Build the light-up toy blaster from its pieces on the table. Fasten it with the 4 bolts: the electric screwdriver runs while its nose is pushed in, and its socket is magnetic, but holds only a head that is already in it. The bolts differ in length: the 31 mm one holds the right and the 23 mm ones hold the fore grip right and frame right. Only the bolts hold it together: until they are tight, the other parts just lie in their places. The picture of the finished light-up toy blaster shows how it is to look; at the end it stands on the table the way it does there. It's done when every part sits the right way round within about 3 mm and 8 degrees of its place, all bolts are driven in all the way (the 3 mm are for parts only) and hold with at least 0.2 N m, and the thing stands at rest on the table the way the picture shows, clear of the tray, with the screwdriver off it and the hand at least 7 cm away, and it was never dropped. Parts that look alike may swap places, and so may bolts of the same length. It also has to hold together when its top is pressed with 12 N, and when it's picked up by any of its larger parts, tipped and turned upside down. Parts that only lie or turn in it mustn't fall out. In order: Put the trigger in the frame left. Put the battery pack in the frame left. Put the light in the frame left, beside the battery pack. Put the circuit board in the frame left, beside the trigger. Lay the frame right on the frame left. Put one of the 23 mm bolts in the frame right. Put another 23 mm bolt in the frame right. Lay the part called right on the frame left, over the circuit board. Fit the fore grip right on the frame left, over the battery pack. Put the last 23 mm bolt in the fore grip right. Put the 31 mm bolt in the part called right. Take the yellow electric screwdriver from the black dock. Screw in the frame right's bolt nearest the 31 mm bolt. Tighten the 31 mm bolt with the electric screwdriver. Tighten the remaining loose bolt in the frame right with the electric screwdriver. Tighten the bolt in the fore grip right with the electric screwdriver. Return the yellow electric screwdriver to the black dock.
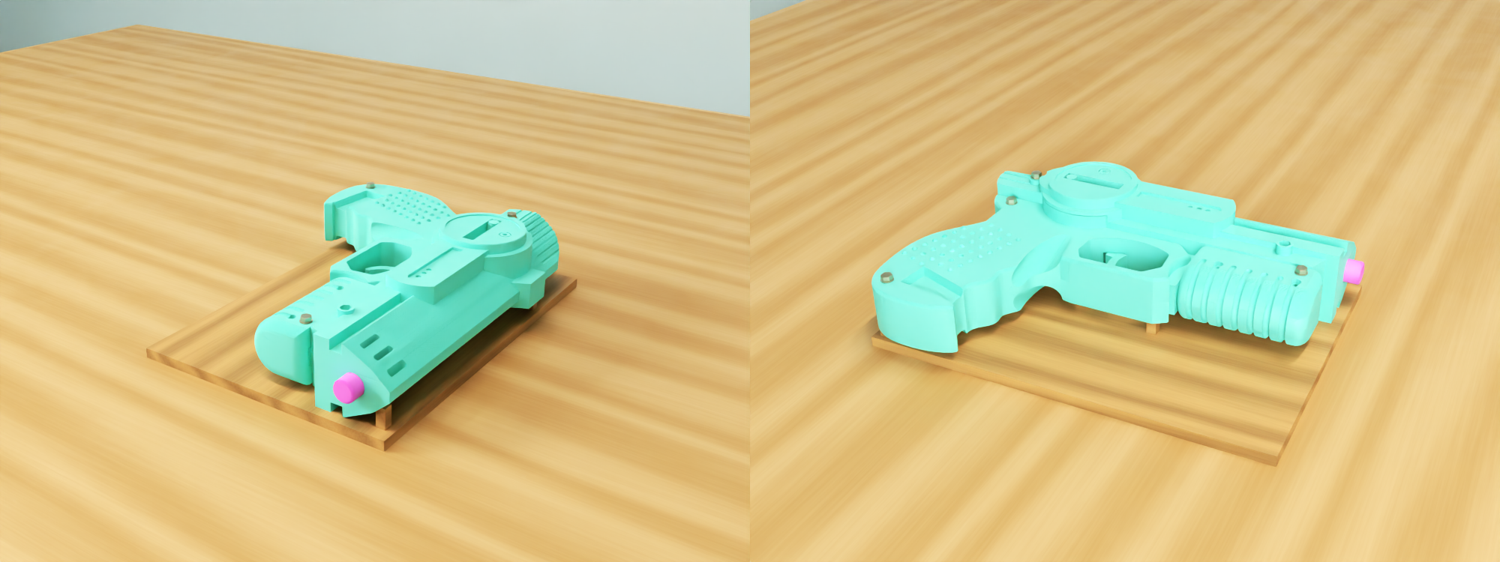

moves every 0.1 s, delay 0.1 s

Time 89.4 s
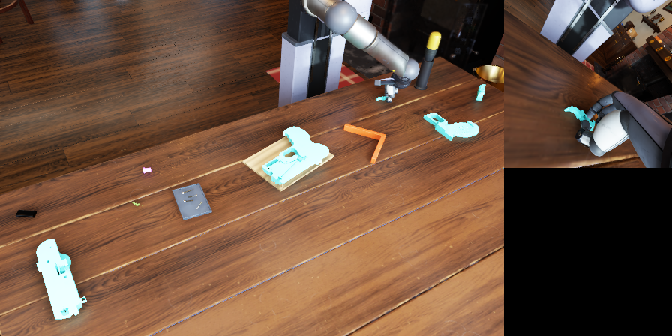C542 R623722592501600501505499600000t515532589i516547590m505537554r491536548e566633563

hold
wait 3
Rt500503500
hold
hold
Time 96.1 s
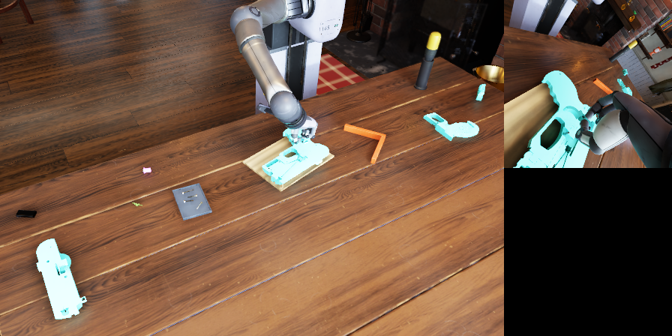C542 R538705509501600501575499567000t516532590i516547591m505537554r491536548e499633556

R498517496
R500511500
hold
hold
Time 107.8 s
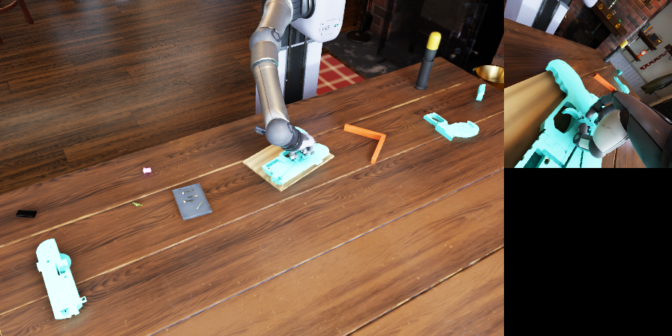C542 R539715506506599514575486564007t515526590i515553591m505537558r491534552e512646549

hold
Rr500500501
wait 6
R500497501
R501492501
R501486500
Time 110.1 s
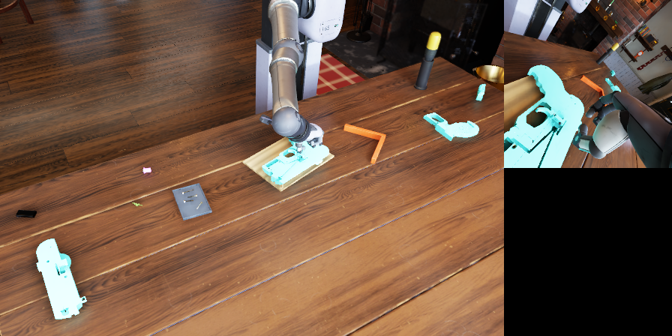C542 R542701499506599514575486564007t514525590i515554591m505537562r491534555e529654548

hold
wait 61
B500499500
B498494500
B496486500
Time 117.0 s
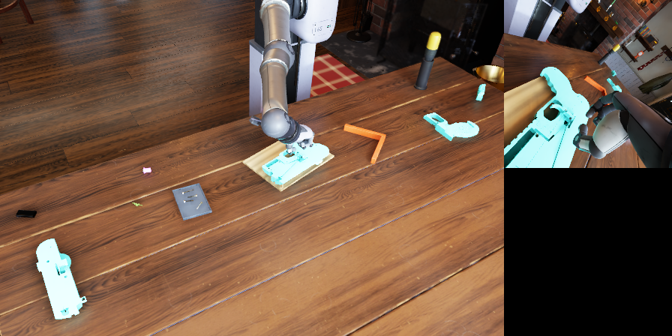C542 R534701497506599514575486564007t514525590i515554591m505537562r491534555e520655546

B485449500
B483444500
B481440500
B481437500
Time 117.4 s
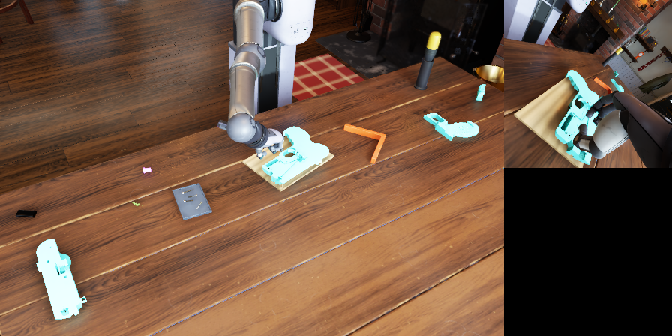C542 R512701492506599515575486564007t514525590i515554591m505537562r491534555e498655541

B480434500
B480432500
B479432500
B480433500
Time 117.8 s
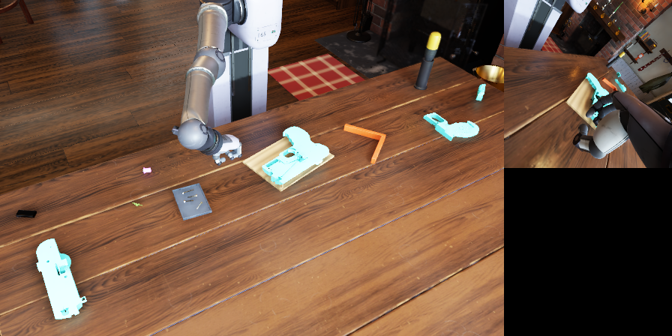C542 R483701486506599515575486564007t514525590i515554591m505537562r491534555e469655534

B480434500
B481437500
B482441500
R501499502 B484445500
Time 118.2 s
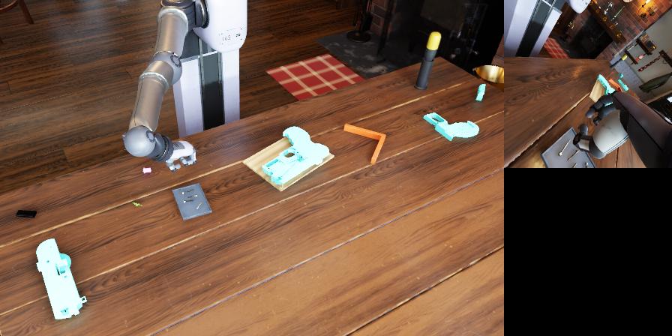C542 R454701479506599515575486564007t514525590i515554591m505537562r491534555e441655527

B485451500
B487457500
B489464500
B491471500
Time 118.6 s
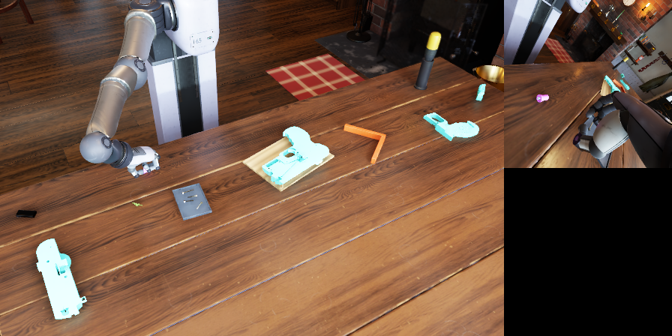C542 R432701474506599515575486564007t514525590i515554591m505537562r491534555e419655523

B493479500
B496487500
hold
hold
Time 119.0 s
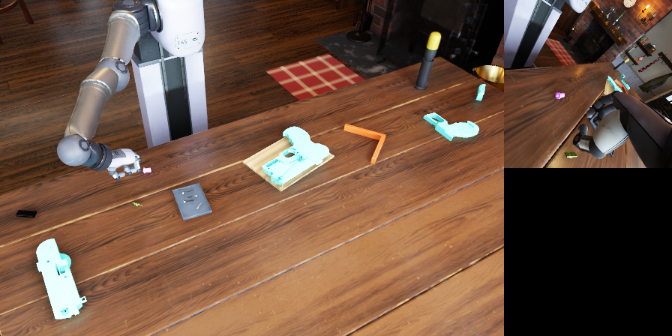C542 R422701472506599514575486564007t514525590i515554591m505537562r491534555e409655520

hold
hold
hold
hold
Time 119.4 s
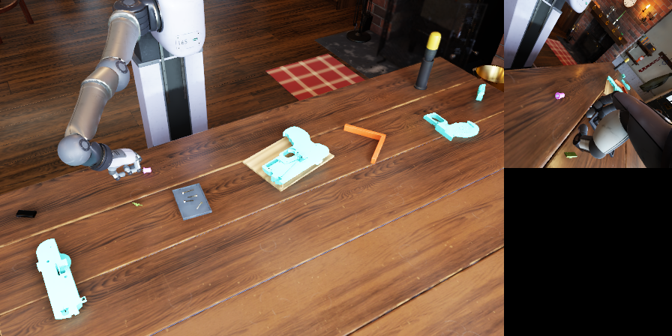C542 R422701472506599514575486564007t514525590i515554591m505537562r491534555e409655520

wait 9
Rt500499501i499501502
Rt500495506i498507508
Rt500484513i498520513
Rt501474513i498527510
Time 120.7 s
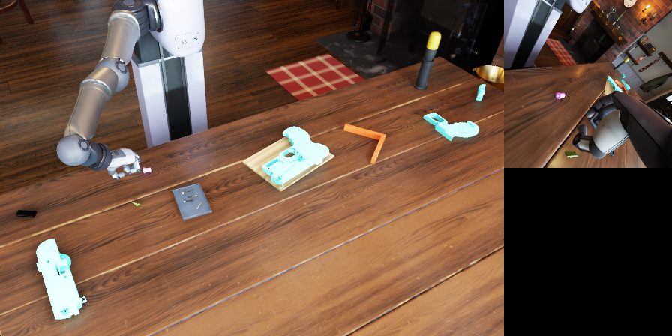C542 R422701472506599514575486564010t514524592i514556595m505537562r491534555e409655520

Rt499473507i500523504
Rt498481501i501515499
Rt498490498
hold
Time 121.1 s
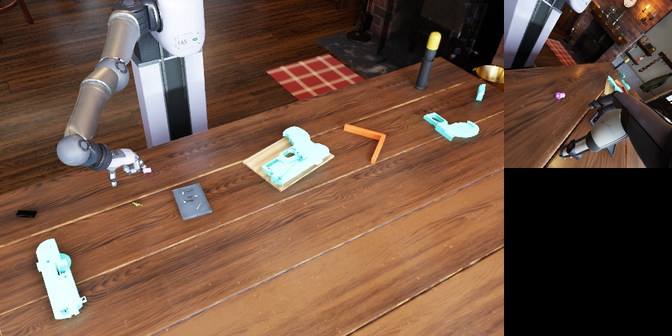C542 R422701472506599514575486564055t514494605i512587605m505537562r491534555e409655520

hold
hold
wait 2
R500500501499499501500
R500501500498498504500
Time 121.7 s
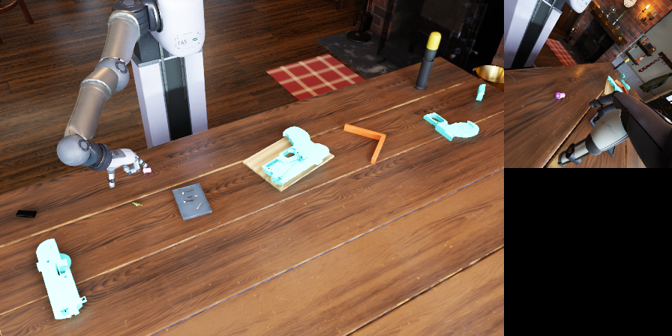C542 R422701472506599514575486564060t513490603i513589604m505537562r491534555e409655520

R498504499497496509500e501493499
R496506497495493515500e500487498
R491507495493490520500e500482498
R486507492490486525500
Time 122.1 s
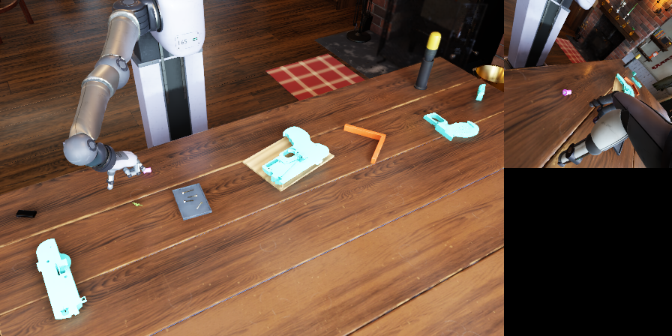C542 R420703470493599510572498569060t513490603i513589604m505537562r491534555e409653520

R478505488487482529500
R470501484485478533500
R462494480483474536500
R454485475483470538500
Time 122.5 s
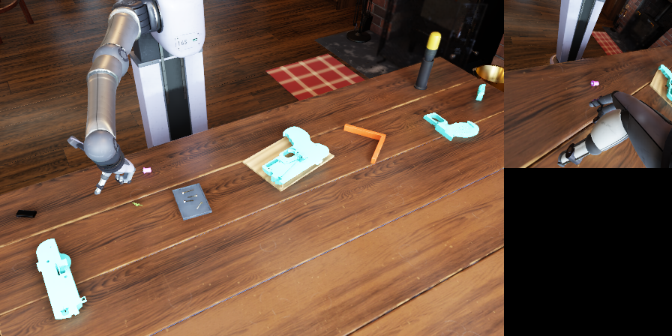C542 R410705465458590490549532581060t513490603i513589604m505537562r491534555e410645520

R449475471483465540500
R446465469485461540500e497459507
R446456469488458540500
R448451472493456538500
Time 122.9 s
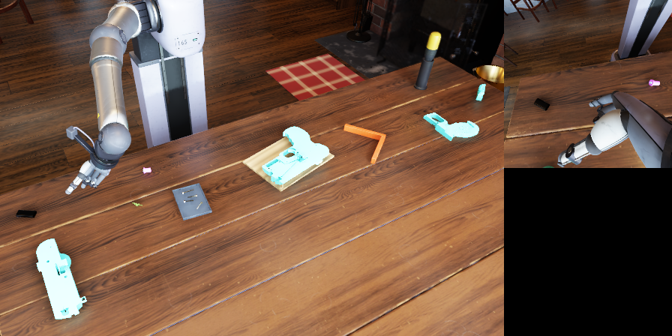C542 R390695452435557450490559580060t513490603i513589604m505537562r491534555e411632521

R453451478499456536500
R457455486505457534500
R461463497511459530500
R464473508516462526500
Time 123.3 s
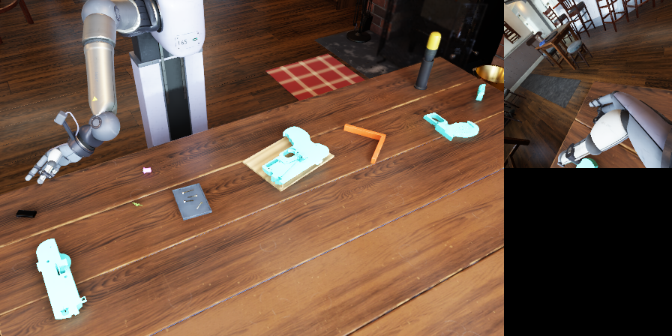C542 R374677442452532418429541557060t513490603i513589604m505537562r491534555e409616526

R467484519520466521500
R470494529522470517500
R473503536523474513500
R477509542523479509500
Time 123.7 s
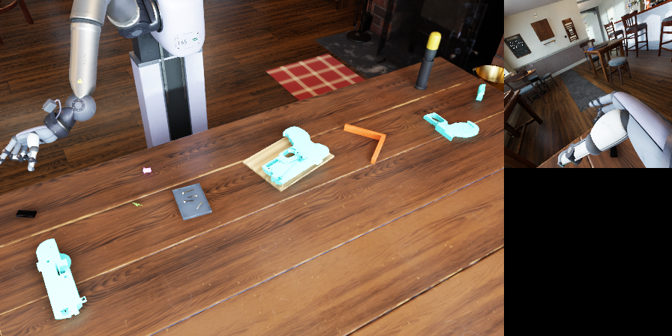C542 R363673448479544412404509527060t513490603i513589604m505537562r491534555e405603534

R481512544522483505500
R485513542520487503500
R490512537516490501500
R493510529512493500500
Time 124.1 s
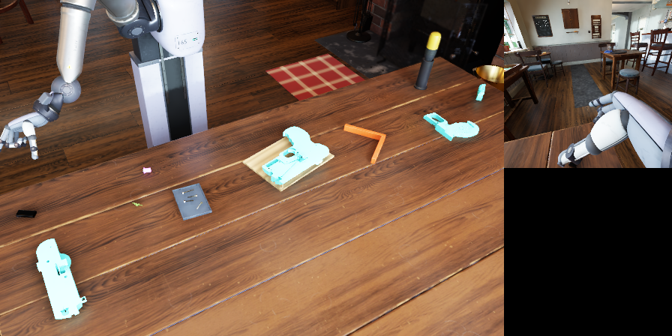C542 R357678464493565424400498507060t513490603i513589604m505537562r491534555e401595542

R496507520508495500500
hold
R500501504
hold
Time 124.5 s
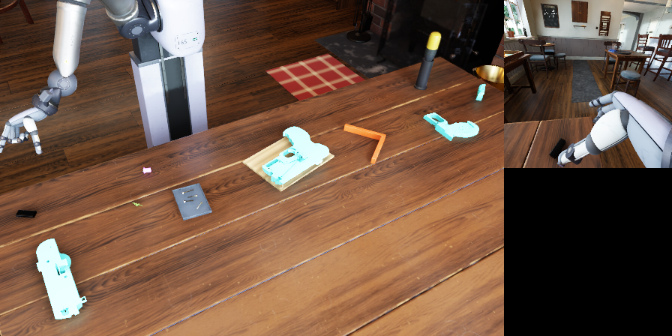C542 R356681470498571430400497501060t513490603i513589604m505537562r491534555e399592545

hold
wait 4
R501503501t500510501i500493501
R501511501i500489501
R500522501i500492501
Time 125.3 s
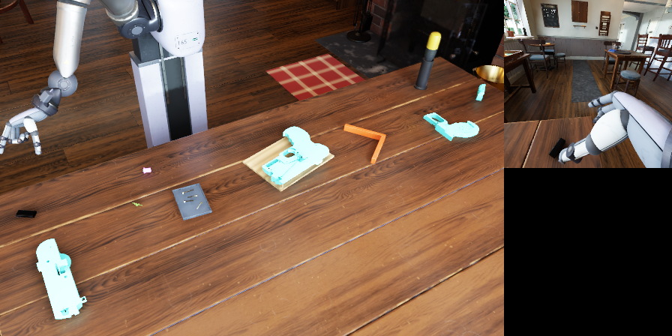C542 R356682470497571430400497501053t513495604i513584605m505537562r491534555e399593545

R500532500
R501540501t500507501i500494501
R502544502t500512501i500489501m500500498r500500498
R501541502500501500500t500516500i500485500m500500497
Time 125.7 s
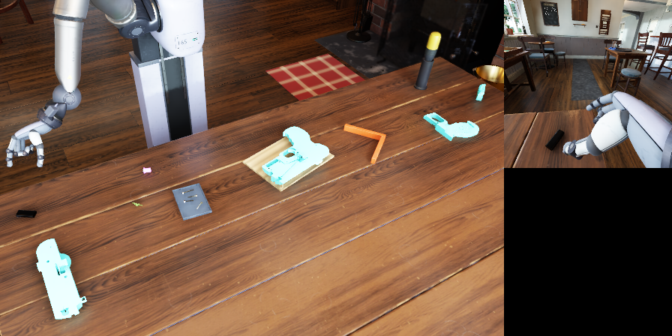C542 R356694470497571430400497501041t513503605i513576606m505537562r491534555e395599540

R500535501t500497499i500503499m500500501r500500501e487527484
R500527500
R501521500
R501514500t500496500
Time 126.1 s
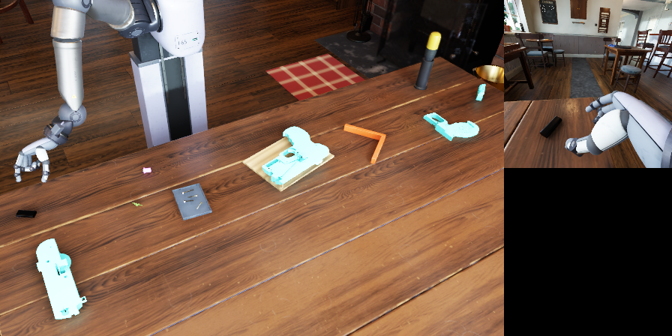C542 R356706470497571430400497502038t513505604i513575605m505537562r491534555e390608533

hold
R501502501
hold
hold
hold
